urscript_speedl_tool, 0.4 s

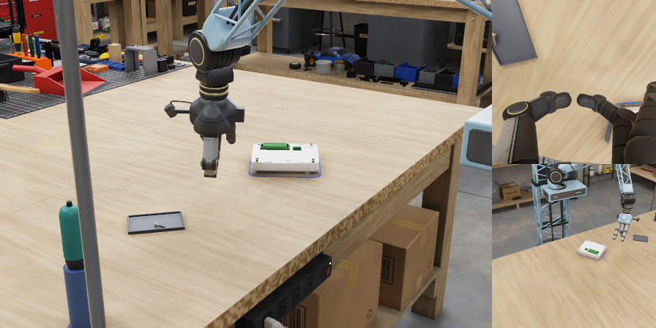R -77 526 1325, -5 99 15, 7 -14 99, 8, tips 0 -17 158, 30 125 157, 0 15 160, -30 124 157. Camera 602, 0 36 93, 100 1 0

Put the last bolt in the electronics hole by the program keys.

speedl(in_tool([0.088, -0.157, 0.002, -0.05, -0.27, 1.08]), a=5)
rq_move(240)
set_thumb([0.000, 0.000, 0.000])
set_index([0.000, 0.000, 0.000])
set_middle([0.000, 0.000, 0.000])
set_ring([0.000, 0.000, 0.000])
